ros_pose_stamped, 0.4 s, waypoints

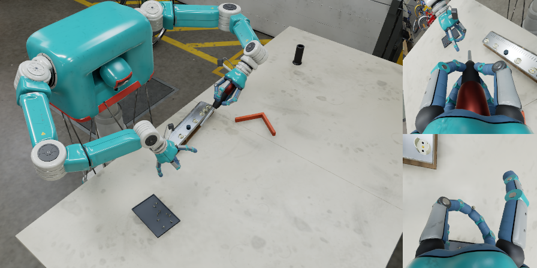R 477 -70 75, 19 43 -88, 89 -45 -3, 0, tips 0 -6 109, 75 0 122, 0 6 109, -76 0 122. L 489 161 224, -16 -76 -63, -99 8 15, 22, tips 0 19 121, 18 0 120, 0 -17 120, -18 0 121. Base. Camera 1098 -713 1091, -45 56 -70, 78 63 0
right_pose: {position: {x: 0.4772, y: -0.0702, z: 0.0753}, orientation: {x: -0.829, y: -0.504, z: -0.199, w: 0.138}}
right_gripper: {position: 0.0000}
right_thumb: {thumb_x: 0.0000, thumb_y: -0.0059, thumb_z: 0.1091}
right_index: {index_x: 0.0755, index_y: 0.0000, index_z: 0.1216}
right_middle: {middle_x: 0.0000, middle_y: 0.0056, middle_z: 0.1091}
right_ring: {ring_x: -0.0755, ring_y: 0.0000, ring_z: 0.1216}
left_pose: {position: {x: 0.4887, y: 0.1612, z: 0.2236}, orientation: {x: 0.635, y: -0.643, z: 0.237, w: 0.357}}
left_gripper: {position: 0.0224}
left_thumb: {thumb_x: 0.0000, thumb_y: 0.0191, thumb_z: 0.1207}
left_index: {index_x: 0.0178, index_y: 0.0000, index_z: 0.1203}
left_middle: {middle_x: 0.0000, middle_y: -0.0167, middle_z: 0.1204}
left_ring: {ring_x: -0.0181, ring_y: 0.0000, ring_z: 0.1212}
base: {forward: 0.0000, left: 0.0000, turn_left: 0.000}

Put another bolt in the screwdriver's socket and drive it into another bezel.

right_pose: {position: {x: 0.4597, y: -0.0106, z: 0.0800}, orientation: {x: -0.797, y: -0.515, z: -0.261, w: 0.176}}
right_thumb: {thumb_x: 0.0000, thumb_y: 0.0000, thumb_z: 0.1046}
right_index: {index_x: 0.0756, index_y: 0.0000, index_z: 0.1215}
right_middle: {middle_x: 0.0000, middle_y: -0.0042, middle_z: 0.1014}
right_ring: {ring_x: -0.0756, ring_y: 0.0000, ring_z: 0.1216}
left_pose: {position: {x: 0.4893, y: 0.1622, z: 0.2226}, orientation: {x: 0.635, y: -0.644, z: 0.237, w: 0.355}}
left_gripper: {position: 0.0074}
left_thumb: {thumb_x: 0.0000, thumb_y: -0.0008, thumb_z: 0.1082}
left_index: {index_x: -0.0122, index_y: 0.0030, index_z: 0.0993}
left_middle: {middle_x: 0.0010, middle_y: 0.0113, middle_z: 0.1011}
left_ring: {ring_x: 0.0109, ring_y: 0.0025, ring_z: 0.1022}
base: {forward: -0.0002, left: 0.0000, turn_left: 0.000}
